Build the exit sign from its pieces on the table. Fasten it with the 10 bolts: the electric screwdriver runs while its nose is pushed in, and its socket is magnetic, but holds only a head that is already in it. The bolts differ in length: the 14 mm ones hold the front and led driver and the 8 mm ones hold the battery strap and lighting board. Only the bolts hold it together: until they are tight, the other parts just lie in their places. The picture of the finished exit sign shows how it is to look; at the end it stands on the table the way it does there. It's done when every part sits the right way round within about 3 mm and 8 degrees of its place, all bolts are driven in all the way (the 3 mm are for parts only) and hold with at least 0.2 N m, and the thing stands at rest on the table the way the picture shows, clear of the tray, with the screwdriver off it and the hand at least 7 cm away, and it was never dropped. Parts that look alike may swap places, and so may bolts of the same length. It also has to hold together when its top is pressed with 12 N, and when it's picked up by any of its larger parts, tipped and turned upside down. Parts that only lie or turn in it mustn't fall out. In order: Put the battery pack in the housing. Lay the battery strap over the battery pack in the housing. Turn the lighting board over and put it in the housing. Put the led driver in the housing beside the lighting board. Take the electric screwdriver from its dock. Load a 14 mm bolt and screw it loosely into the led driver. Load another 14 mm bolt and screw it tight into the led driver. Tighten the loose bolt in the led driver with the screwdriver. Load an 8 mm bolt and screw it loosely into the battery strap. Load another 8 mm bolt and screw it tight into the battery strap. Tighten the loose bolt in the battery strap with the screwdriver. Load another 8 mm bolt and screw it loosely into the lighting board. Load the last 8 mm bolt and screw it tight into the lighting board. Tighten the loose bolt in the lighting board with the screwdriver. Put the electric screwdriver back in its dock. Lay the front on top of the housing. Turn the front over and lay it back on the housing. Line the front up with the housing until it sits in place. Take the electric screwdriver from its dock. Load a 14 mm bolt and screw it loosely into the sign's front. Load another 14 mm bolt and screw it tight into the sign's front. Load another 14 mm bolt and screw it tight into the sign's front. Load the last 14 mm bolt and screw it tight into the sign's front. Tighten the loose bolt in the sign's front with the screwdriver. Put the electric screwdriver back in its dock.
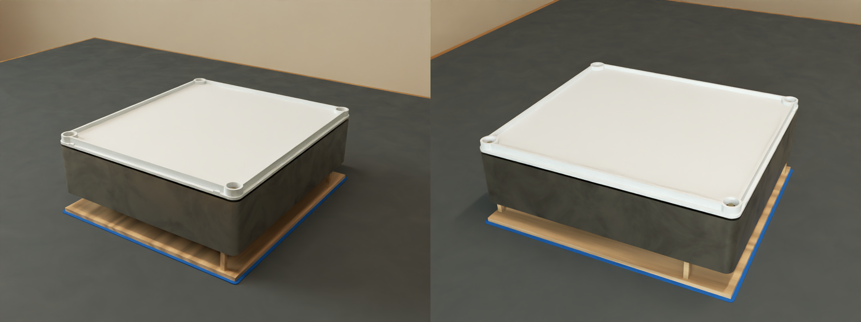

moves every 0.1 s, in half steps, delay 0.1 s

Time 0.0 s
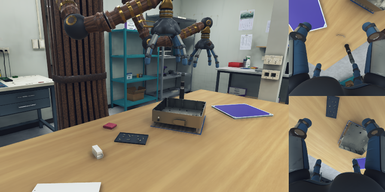C514 R524514475500600500570500572195t500390679i609500679m500609679r391500679e426479475 L607530607500600500430500428196t500610679i610500679m500390679r390500679e509494603

R496498499 L496498499
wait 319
Li501500500r499500500
Li509500496r491500496
Li521500490r479500490
Li525500487r475500487
Li521500487r479500487
Li516500489r484500489
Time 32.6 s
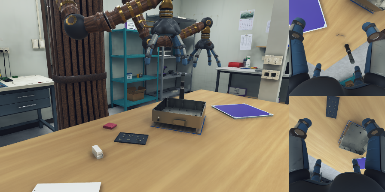C514 R524514475500600500570500572195t500390679i609500679m500609679r391500679e426479475 L607530607500600500430500428196t500610679i628500670m500390679r372500670e509494603

Li511500491r489500491
hold
hold
hold
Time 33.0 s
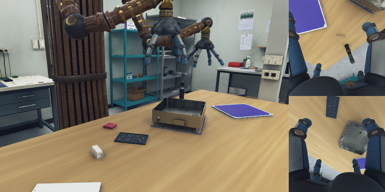C514 R524514475500600500570500572195t500390679i609500679m500609679r391500679e426479475 L607530607500600500430500428196t500610679i645500659m500390679r355500659e509494603

hold
R497498496
R497500490
R497500479500498498500e498490484
R496500469500496498500
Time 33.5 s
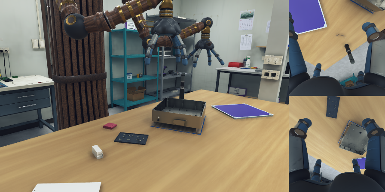C514 R524514474500600500569500572195t500390679i609500679m500609679r391500679e426479475 L607530607500600500430500428196t500610679i646500658m500390679r354500658e509494603

R493500461500496498500e494484471
R492500455500496498500e491480462
R489500442500496498500e487478460
R486502436500494498500e483478457
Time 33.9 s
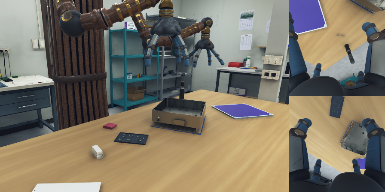C514 R524515465501600500567500574195t500390679i609500679m500609679r391500679e423476469 L607530607500600500430500428196t500610679i646500658m500390679r354500658e509494603

R481502427500494498500e480474453
R474504420500496498500e474472450
R469506413500496498500e468470449
R462508408500496498500e464468449
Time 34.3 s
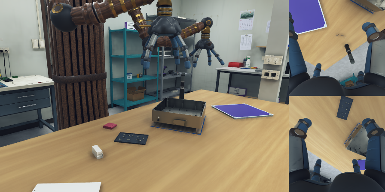C514 R521516449502600500564499577195t500390679i609500679m500609679r391500679e418471459 L607530607500600500430500428196t500610679i646500658m500390679r354500658e509494603

R454508403500496498500e461466446
R447508400e454464448
R437510397500498500500e452464449
R431512396e450464453
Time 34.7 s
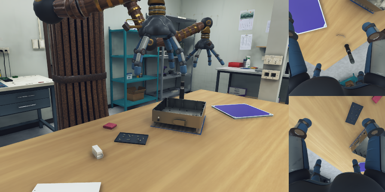C514 R512518428503600500562498579195t500390679i609500679m500609679r391500679e408465447 L607530607500600500430500428196t500610679i646500658m500390679r354500658e509493603

R423512399e445464456
R416510400500502500500e443462460
R412512404500502502500e444462462
R409512411500502502500e446464467 L498498502
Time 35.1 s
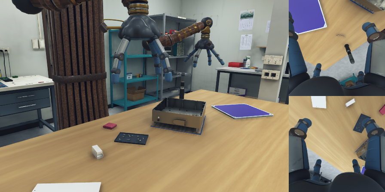C514 R496521405502600500561498579195t500390679i609500679m500609679r391500679e394457438 L607530607500600500430500428196t500610679i646500658m500390679r354500658e509493603

R408510417500504502500e445468473
R409508424e449468477
R412506432500504500500e452470482
R415506438500506500500e457472486
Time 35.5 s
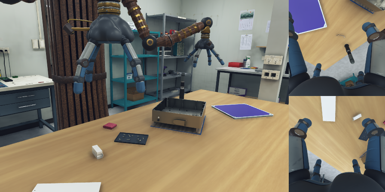C514 R476524386501600500563499578195t500390679i609500679m500609679r391500679e381450431 L607529607500600500430500428196t500610679i646500658m500390679r354500658e509494603

R422506447e463476487
R433504459498504502500
R444500466e477484491
R457500476500502502500
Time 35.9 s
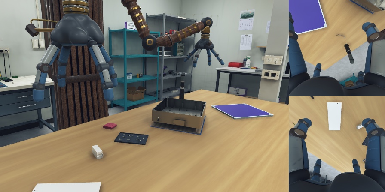C514 R459526373501600500565499576195t500390679i609500679m500609679r391500679e370446429 L607529607500600500430500428196t500610679i646500658m500390679r354500658e509493603

R470500484
R485500494e501492496
hold
hold
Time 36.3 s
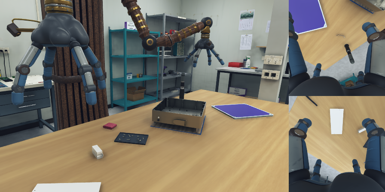C514 R452527369500600500566500575195t500390679i609500679m500609679r391500679e366444428 L607529607500600500430500428196t500610679i646500658m500390679r354500658e509494603

hold
R497498504
hold
L498498500
L497500496
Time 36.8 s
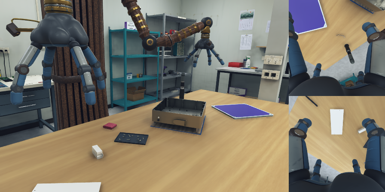C514 R452526369500600500566500575195t500390679i609500679m500609679r391500679e366443428 L607529607500600500430500428196t500610679i646500658m500390679r354500658e509494603

L496500487498502500500
L493500477496504499500
L490500466494504497500e492502503
L485502458494504497500
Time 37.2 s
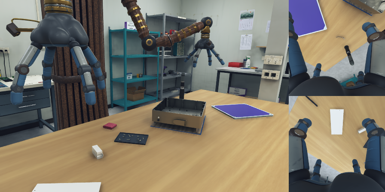C514 R452526369500600500566500575195t500390679i609500679m500609679r391500679e366443428 L606529603500600498429499429196t500610679i646500658m500390679r354500658e508494602

L478504451492506499500e485506504
L474502438490508501500
L467504429488510500500e481508504
L458504418486510502500
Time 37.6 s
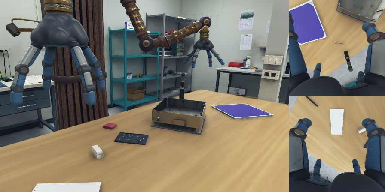C514 R452526369500600500566500575195t500390679i609500679m500609679r391500679e366443428 L602530590501600493426496433196t500610679i646500658m500390679r354500658e504496603

L449504413485512504500e475510505
L438504403483514504500
L425502395481514506500e469512506
L412500388479516509500
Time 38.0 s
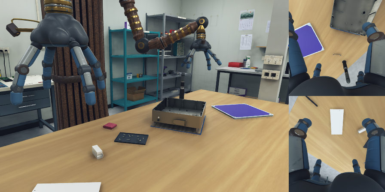C514 R452527369500600500566500575195t500390679i609500679m500609679r391500679e366443428 L589531568498598482420487441196t500610679i646500658m500390679r354500658e497498604

L400496384478518513500e469510502
L391490381480520514500
L387484380480520514500e478504499
L385476376482522514500
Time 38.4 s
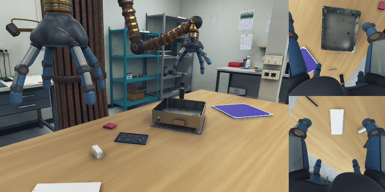C514 R452526369500600500566500575195t500390679i609500679m500609679r391500679e366443428 L567530541487594470414474456196t500610679i646500658m500390679r354500658e489501604

L387468378485524510500e499500490
L391460379487526506500
L398454384489526505500e525492477
L402452386492528501500
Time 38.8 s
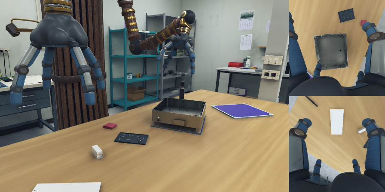C514 R452527369500600500566500575195t500390679i609500679m500609679r391500679e366443428 L542522513476590465410466474196t500610679i646500658m500390679r354500658e487501602

L407452393495526495500e545482466
L405454397495526491500e551478462
L403458407495528489500e554474459
R499496504 L400462416498528488500e552472454
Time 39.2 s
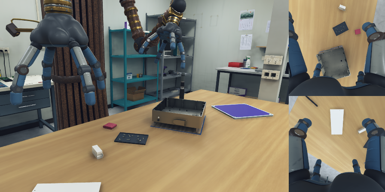C514 R452527369500600500566500575195t500390679i609500679m500609679r391500679e366443428 L521512489474591469405470494196t500610679i646500658m500390679r354500658e496498595

L398466428498526486500e550468454
L397474440498524486500e546466454
L397482452498524486500e544466453
L400490465500524486500e542464453
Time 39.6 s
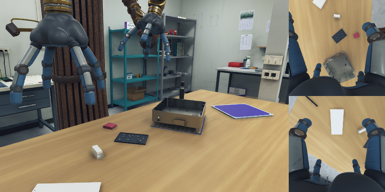C514 R452526369500600500566500575195t500390679i609500679m500609679r391500679e366443428 L498506473479594474403481513196t500610679i646500658m500390679r354500658e506491585

L402496475500524486500e540462453
L409504486502522486500e538460455
L416510497502520486500e534460456
L425514506502520486500e532460460
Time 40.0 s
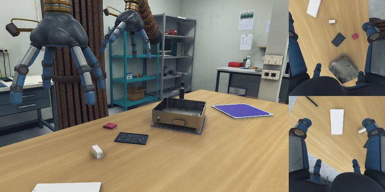C514 R452526369500600500566500575195t500390679i609500679m500609679r391500679e366443428 L477507468486597479405493529196t500610679i646500658m500390679r354500658e515483575

L433520515504518488500e531462464
L444522525506516489500e530464468
L455524532505514491500e527466475
L465526540507512493500e527468481
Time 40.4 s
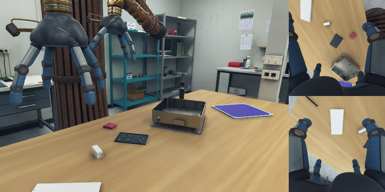C514 R452527369500600500566500575195t500390679i609500679m500609679r391500679e366443428 L463512472494598483409501541196t500610679i646500658m500390679r354500658e521476567

L472526545507510495500e526472487
L478526547509508495500e525474491
L486526549508506497500e523476493
L490524549508504497500e523480497
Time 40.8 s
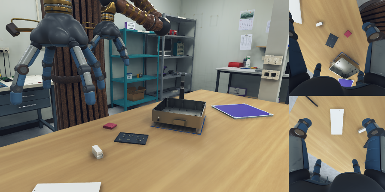C514 R452526369500600500566500575195t500390679i609500679m500609679r391500679e366443428 L457518481498599489412503548196t500610679i646500658m500390679r354500658e527470565

L491522549510504499500e518482498
L494518546510504499500e516484500
L497516542508502499500e514486500
L499514536506502499500e512488500
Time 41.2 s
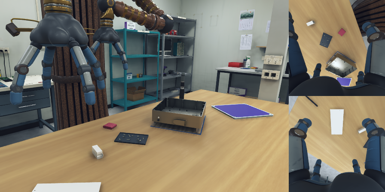C514 R452526369500600500566500575195t500390679i609500679m500609679r391500679e366443428 L456523491499600495413501550196t500610679i646500658m500390679r354500658e531466565

L500512532506502499500e510490499
L499508526506500499500
L500506518e504494499
L501502510502500500500
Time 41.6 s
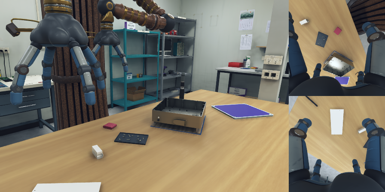C514 R452526369500600500566500575195t500390679i609500679m500609679r391500679e366443428 L456526497500600499414500551196t500610679i646500658m500390679r354500658e533464566

hold
hold
hold
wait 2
B500501500
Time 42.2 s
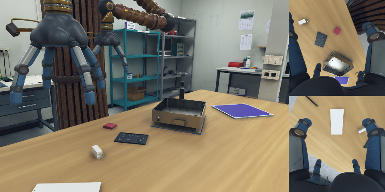C514 R452526369500600500566500575195t500390679i609500679m500609679r391500679e366443428 L456526497500600500414500551196t500610679i646500658m500390679r354500658e534464566

B499503500
B498505500
hold
hold
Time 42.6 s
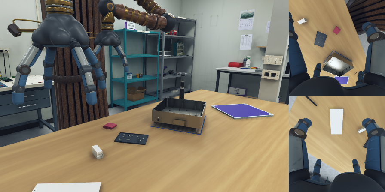C514 R452527370500600500566500575195t500390679i609500679m500609679r391500679e367443429 L456526499500600500414500551196t500610679i646500658m500390679r354500658e534464567

hold
hold
hold
hold
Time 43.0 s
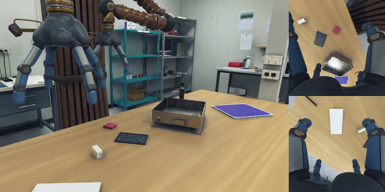C514 R452527370500600500566500575195t500390679i609500679m500609679r391500679e367443430 L456526499500600500414500551196t500610679i646500658m500390679r354500658e534464567

hold
hold
hold
hold
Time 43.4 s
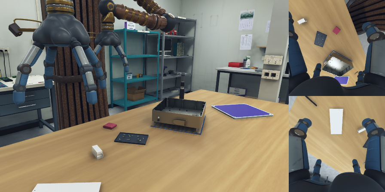C514 R453526371500600500566500575195t500390679i609500679m500609679r391500679e367443430 L456526499500600500414500551196t500610679i646500658m500390679r354500658e534464568

hold
R499500504 L500502502
R499508504 L499510504
R499520504e508522497 L499520504e500522498
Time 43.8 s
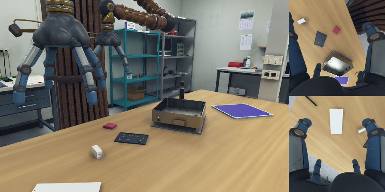C514 R452527370500600500566500575195t500390679i609500679m500609679r391500679e367443430 L456526499500600500414500551196t500610679i646500658m500390679r354500658e534464568

R499530504e508538497 L499532504e503538496
R499540504e506548497 L499542504e503548496
R500546502e508550497 L502548502e501552496
R500556502e508558497 L502556502e501560496
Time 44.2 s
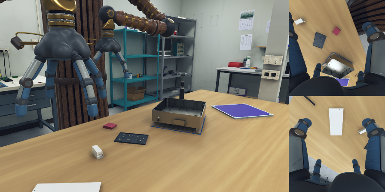C514 R452535371500600500566500575195t500390679i609500679m500609679r391500679e367450430 L456535499500600500414500551196t500610679i646500658m500390679r354500658e534471568

R499562504e509566495 L499562504e503568494
R499564504e505572493 L499566504e505574493
R501566504e504576488 L499568504e509580489
R501566504e502578484 L499568504e512584485
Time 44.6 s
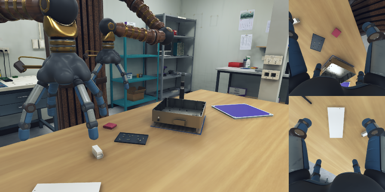C514 R452550371500600500566500575195t500390679i609500679m500609679r391500679e368463431 L456549499500600500414500551196t500610679i646500658m500390679r354500658e533483569

R502564502e499578480 L500566502e516588482
R502560502e495578477 L502560502e519588476
R502552502e491574473 L501554504e523586475
R500544502e490568470 L499546504e526582471
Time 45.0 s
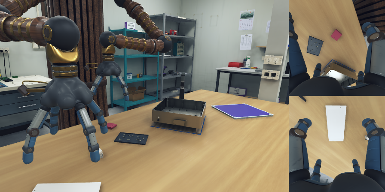C514 R452564371500600500566500575195t500390679i609500679m500609679r391500679e369477433 L456564499500600501414500551196t500610679i646500658m500390679r354500658e531496571

R500536502e490560468 L499536504e526574469
R502524502e490548468 L501526504e526562469
R502512502e492534469 L501514504e526548471
Re493522473 Le521534475
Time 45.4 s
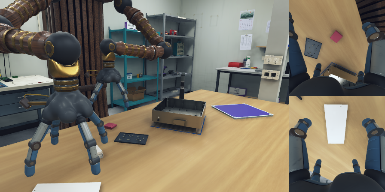C514 R452572371500600500566500575195t500390679i609500679m500609679r391500679e369486433 L456571499500600500414500551196t500610679i646500658m500390679r354500658e532505570

Re499512480 Le515522480
hold
hold
L500500502
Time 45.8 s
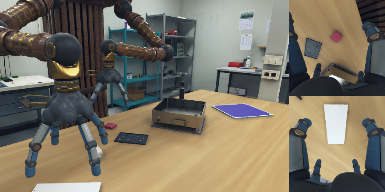C514 R453572370500600500566500575195t500390679i609500679m500609679r391500679e367489430 L456571499500600500414500551196t500610679i646500658m500390679r354500658e534509568

hold
hold
hold
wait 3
L499502504t500496500m500503500
